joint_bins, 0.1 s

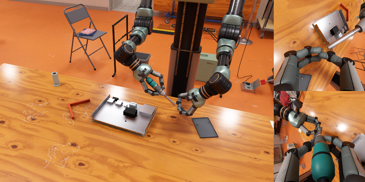R joints 20 -3 70 47 -87 61, 532 -39 246, 3 76 -65, 49 -58 -65, 18, tips 0 -18 145, 12 20 146, -12 15 146. L joints 26 -2 50 39 -78 43, 539 64 160, -1 -64 -77, -63 -60 50, 0, tips 0 5 128, 12 -4 130, -12 -4 130. Torso joints 932. Base. Camera 1380 127 827, -78 -26 -57, -32 95 2

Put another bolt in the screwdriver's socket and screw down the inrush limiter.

129 127 126 127 129 127 8 128 128 128 128 128 128 128 128 128 128 128 128 128 128 128 0 128 128 128 128 128 128 128 128 128 128 128 128 128
